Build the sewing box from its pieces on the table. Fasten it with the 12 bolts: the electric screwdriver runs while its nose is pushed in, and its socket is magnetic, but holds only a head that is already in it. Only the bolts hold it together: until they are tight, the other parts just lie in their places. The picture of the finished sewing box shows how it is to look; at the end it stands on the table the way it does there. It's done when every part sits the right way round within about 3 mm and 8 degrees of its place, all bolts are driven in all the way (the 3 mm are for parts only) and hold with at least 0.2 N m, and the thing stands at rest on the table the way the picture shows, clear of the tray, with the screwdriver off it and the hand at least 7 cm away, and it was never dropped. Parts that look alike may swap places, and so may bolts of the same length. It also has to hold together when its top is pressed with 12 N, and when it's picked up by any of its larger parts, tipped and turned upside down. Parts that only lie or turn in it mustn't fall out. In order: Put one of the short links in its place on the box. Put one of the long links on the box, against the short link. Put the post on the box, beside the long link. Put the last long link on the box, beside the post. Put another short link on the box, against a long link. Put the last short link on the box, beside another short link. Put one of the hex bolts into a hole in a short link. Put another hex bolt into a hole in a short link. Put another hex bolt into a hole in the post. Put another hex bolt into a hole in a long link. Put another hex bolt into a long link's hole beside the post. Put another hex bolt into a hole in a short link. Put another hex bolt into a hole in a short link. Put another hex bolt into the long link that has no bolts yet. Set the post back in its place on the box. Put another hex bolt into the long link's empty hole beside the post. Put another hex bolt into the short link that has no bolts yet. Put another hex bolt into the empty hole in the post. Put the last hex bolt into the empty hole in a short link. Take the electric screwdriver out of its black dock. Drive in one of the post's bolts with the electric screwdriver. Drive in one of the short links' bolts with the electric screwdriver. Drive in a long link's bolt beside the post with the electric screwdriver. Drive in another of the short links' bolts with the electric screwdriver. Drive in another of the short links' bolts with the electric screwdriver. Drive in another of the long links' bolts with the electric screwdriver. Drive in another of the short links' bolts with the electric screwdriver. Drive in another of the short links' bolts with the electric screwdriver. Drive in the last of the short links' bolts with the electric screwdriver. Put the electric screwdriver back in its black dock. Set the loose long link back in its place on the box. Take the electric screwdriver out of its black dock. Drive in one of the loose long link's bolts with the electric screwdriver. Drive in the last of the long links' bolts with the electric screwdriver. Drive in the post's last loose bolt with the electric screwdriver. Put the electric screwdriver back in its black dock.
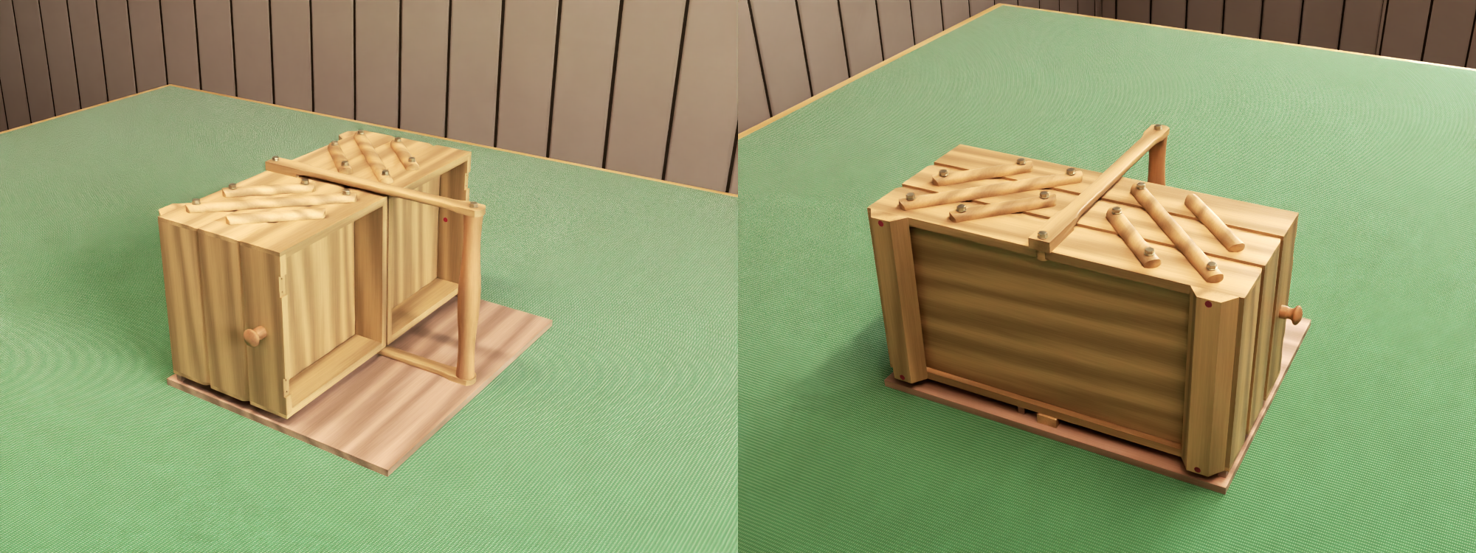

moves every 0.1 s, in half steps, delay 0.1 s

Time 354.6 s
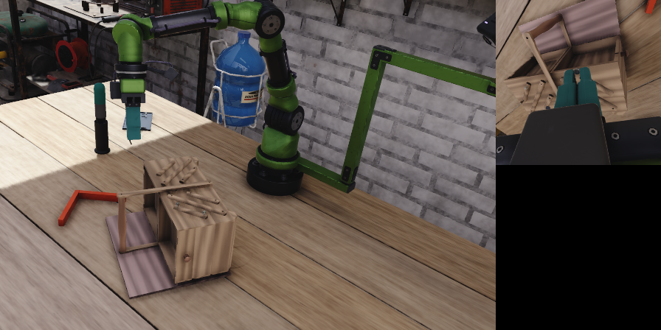C529 R450617477507596473471528592006e517552521

R500516452501472523500e513504481
R502516451501472523500
R504516451501472525500
R504516451501472525500
R502514453499472523500
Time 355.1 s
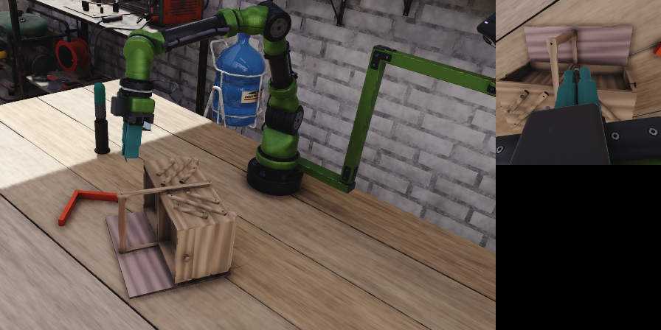C529 R451622464493597475443517580006e520552517

R501514456498474521500
R502516460500478521500
R503520468501484516500
R502524479499490511500
R501526489499494504500
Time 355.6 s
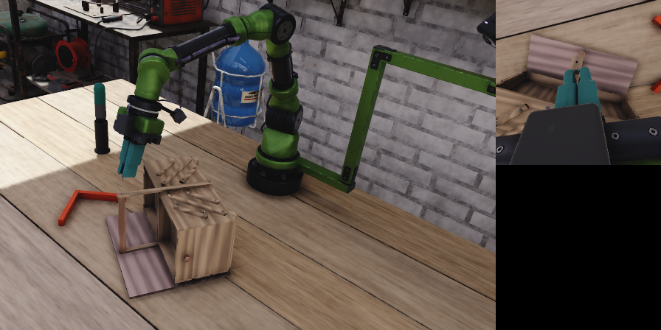C529 R451626453481594472425504566006e522553514

R499526498
R498516501
hold
hold
hold
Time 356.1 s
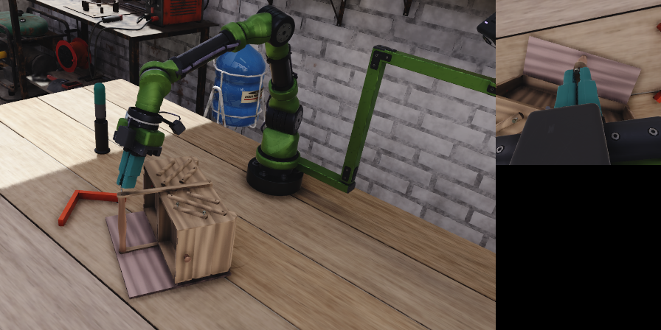C529 R451631451480594472423503564006e522554513

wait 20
R501502502
R501504502
R501506502
R500506500
R498504501
R498502501
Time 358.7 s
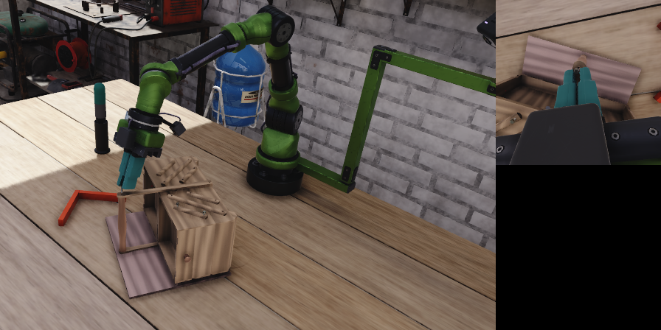C529 R451632451480594472423503564006e522554513

R500502500
R500504500
hold
R500502500
R499502498
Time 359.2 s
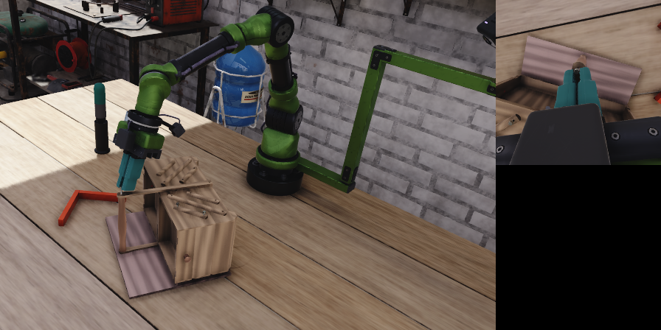C529 R451633451480594472423503564006e521554513

R499504498
hold
R498502501
hold
hold
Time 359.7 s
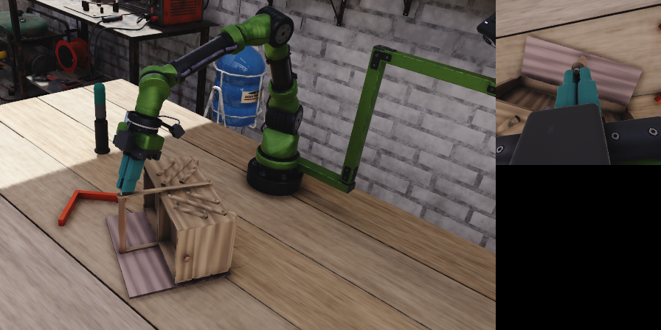C529 R451633451480594472423503564006e521554512

R500500500
hold
hold
hold
R500500500500500500514
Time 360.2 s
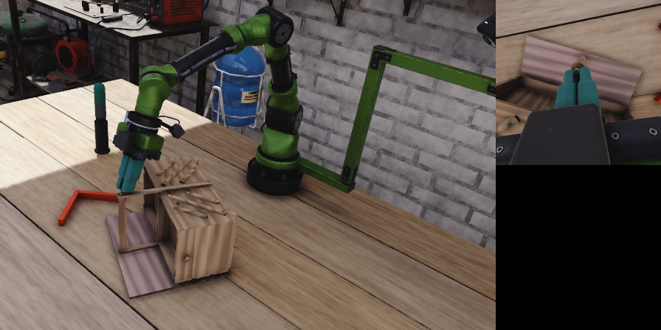C529 R451634451480594472423503564006e521554512

R500500500500500500508
hold
hold
hold
hold
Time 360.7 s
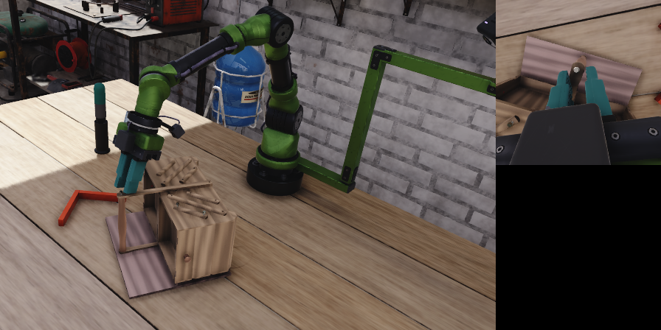C529 R451634451480594472423503564020e521554512

hold
hold
hold
hold
hold
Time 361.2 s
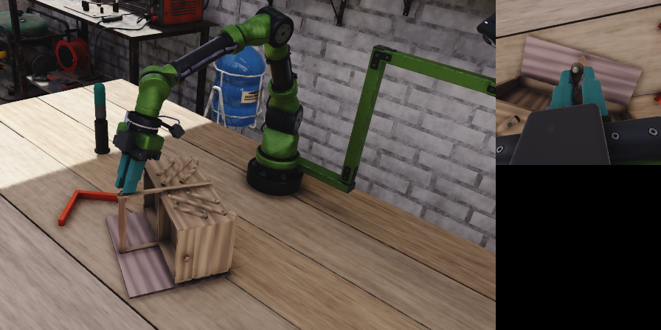C529 R451634451480594472423503564014e521554512

hold
hold
hold
hold
hold
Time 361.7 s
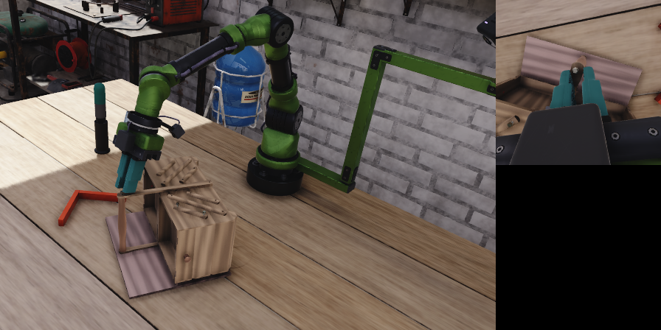C529 R451634451480594472423503564014e521554512

hold
hold
hold
hold
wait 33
R498490501
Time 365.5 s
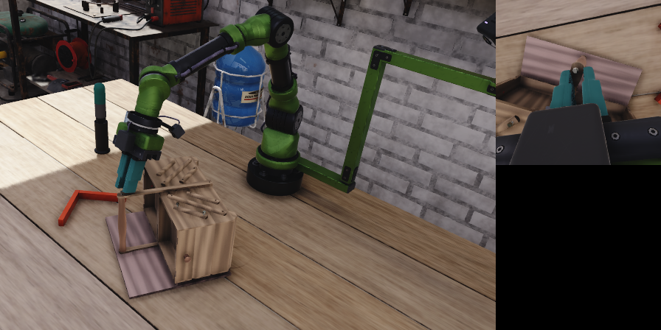C529 R451634451480594472423503564014e521554512

R499474503
R496462520500502500515
R491458553502506499500
R486460582503510497500
R482464596505510496500
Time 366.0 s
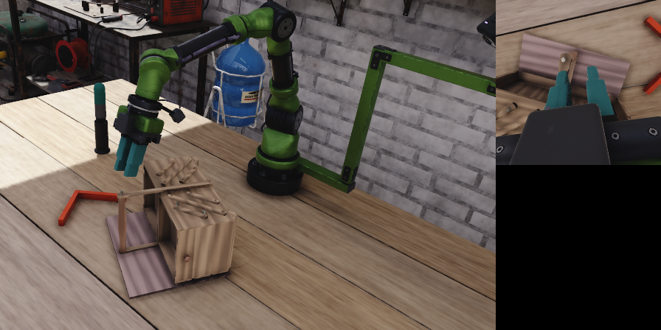C529 R449625459479594473425502566029e523552517

R480468598505510496500
R481470600505512494500
R482474598505512494500
R482480598505512496500
R482486598505512496500
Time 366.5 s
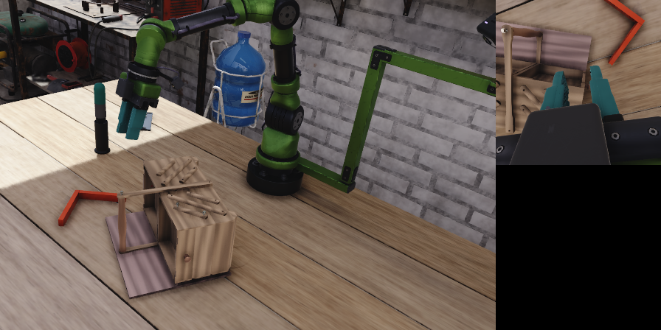C529 R444617485480596478432503573029e525548528

R483492602505514494500
R484502603505514494500
R482510602505512496500
R481520600505512496500
R480528598505514494500
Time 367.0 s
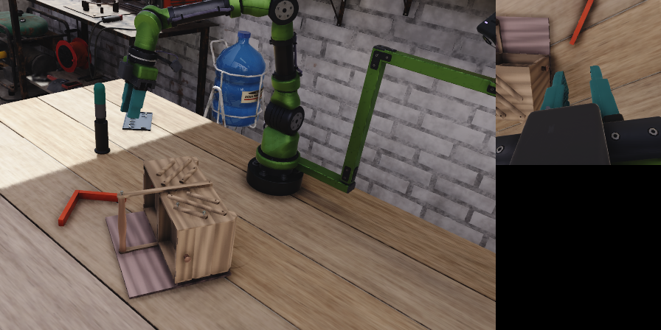C529 R440617512482597484441502581029e526546535

R480536598505514494500
R482542598505512494500
R484544595503510497500
R485546593503512497500
R484546591505512494500
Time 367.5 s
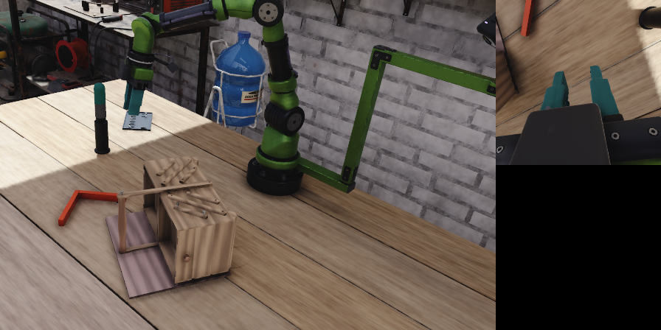C529 R435628538485598489451502587029e519548535

R482548589505512494500e445522492
R480546590503512495500
R481546594503512495500
R484546595503512495500
R484546595503512497500
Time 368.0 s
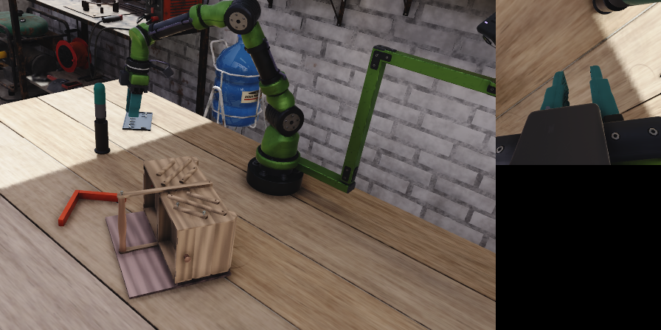C529 R430640563489599493461502592029e504554535

R484544595503512497500
R483542593503512495500
R485542593503512495500
R484544591503512495500
R484544591503510497500
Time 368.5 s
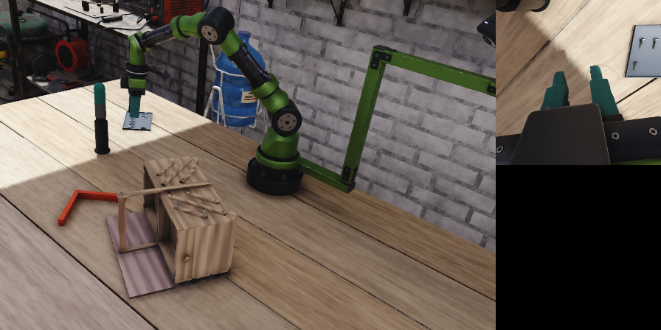C529 R426652588493600496472502596029e488565544

R481544594503512495500
R481544594503512495500e452568553
R482546591503512495500e452580546
R483540581501510497500e458582540
R487532567501508497500e469574535
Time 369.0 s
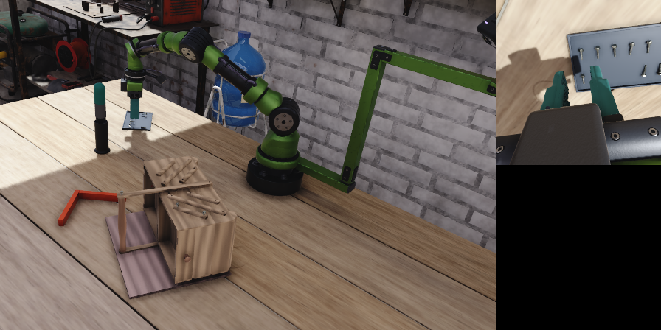C529 R421664613498600498482502598029e475582558

R493522550501506497500e481558527
R496514535502504499500
R496508520
R497504509502502499500
hold
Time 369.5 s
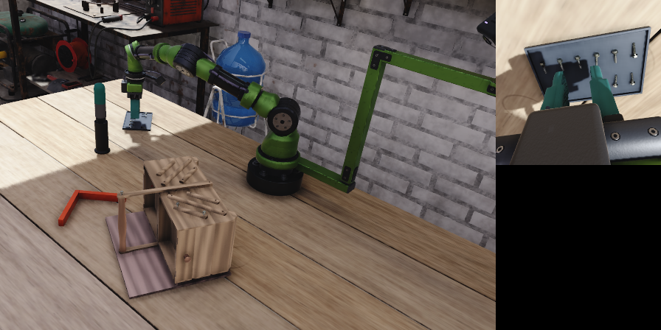C529 R419669623500600499486501599029e470595566

hold
hold
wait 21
R500500500500498500482
R496506499500494500500e495510497
R489510499500490500500
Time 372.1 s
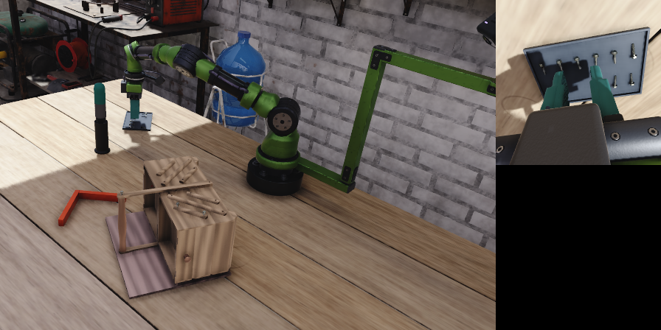C529 R419669623500600499485501599029e470596566

R486514496498488501500e492522502
R487514500499488503500
R490514501501492502500
R494512500500496500500e495518497
R498512501
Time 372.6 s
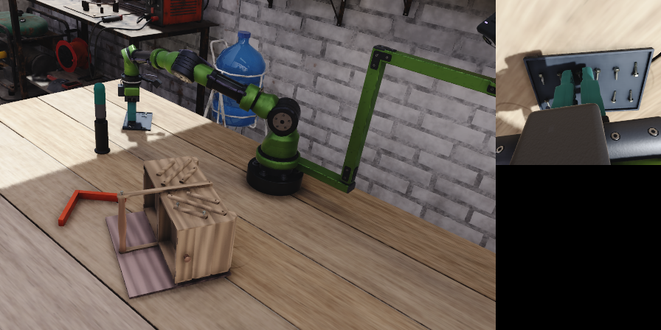C529 R416673623499600499477501597011e469600567

R500512500
R500512500
R502510499e496510493
R502506499
hold
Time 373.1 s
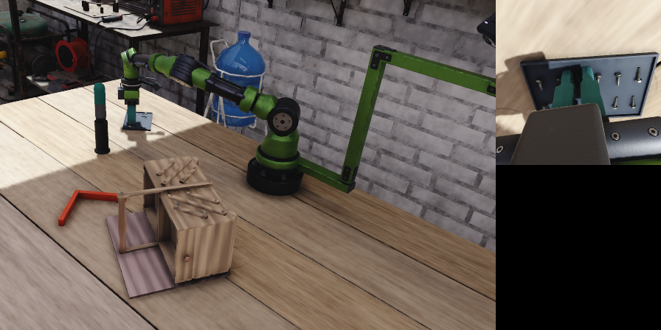C529 R416675623500600499476501597011e468604566

hold
R500504500500500500489
hold
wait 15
R501500497
R503490497500502500500
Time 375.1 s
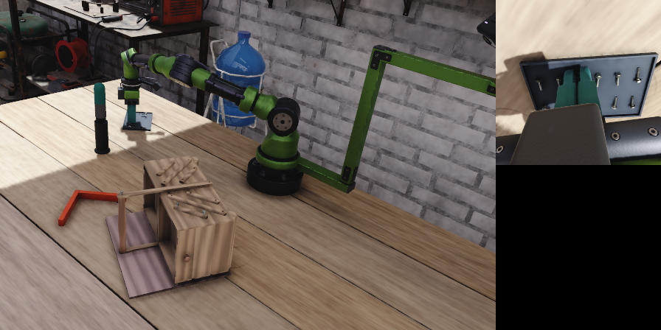C529 R416675623499600499476501597006e467604566

R504482499500510500500
R506482500500520500500
R510492499500528500500
R512496498500534500500
R514498498499536498500
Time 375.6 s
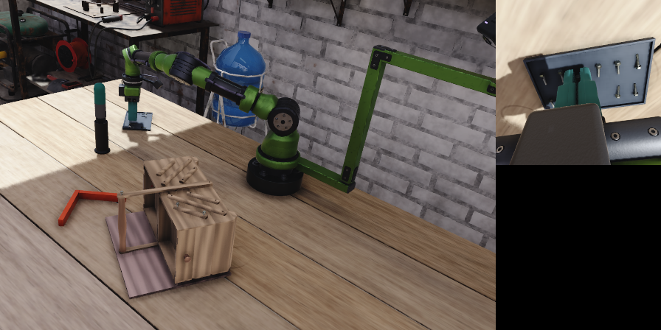C529 R418672622499600499489501599006e468602564

R515498500499538498500
R514498498500538500500
R514498498500538500500
R514500498500538500500
R514500498500538500500
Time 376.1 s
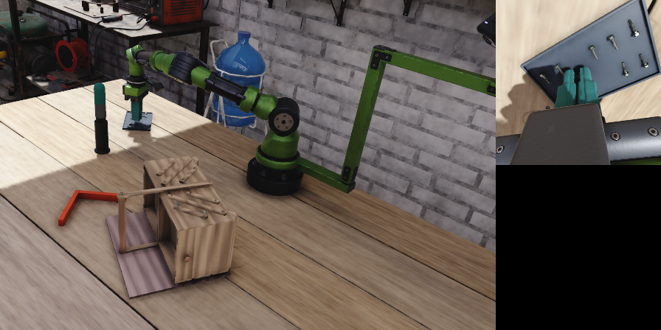C529 R421672622500600499524501597006e467601560

R514500498500534500500e495504485
R512500498500528500500
R508500500500522500500
R504500499500514500500
R502500499500508500500
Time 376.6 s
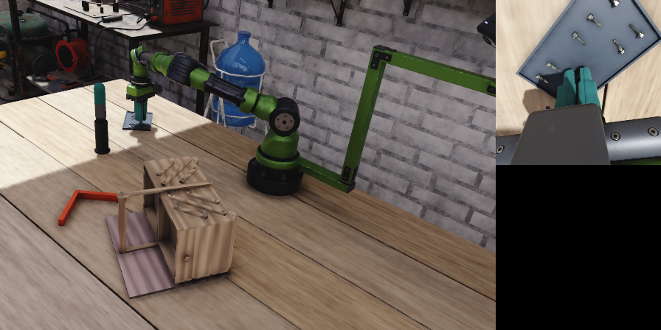C529 R424672621499600499551501586006e467601557

R500500500500504500500
hold
hold
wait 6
R502500499e504486507
Re510474513
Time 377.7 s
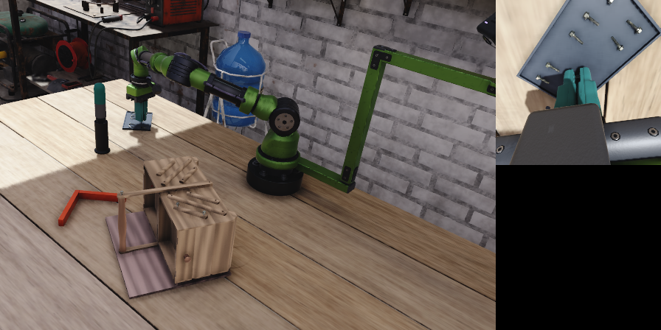C529 R425672621499600499554501584006e466601557

Re514468519
Re515470521
Re514474519
hold
hold
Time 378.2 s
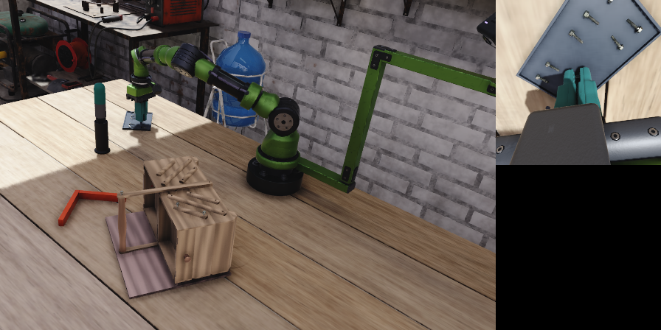C529 R425672621499600499554501584006e470594561

hold
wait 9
R500500500500502500500
R500500500500506500500
R500500500500512500500
R500500500500522500500e493514492
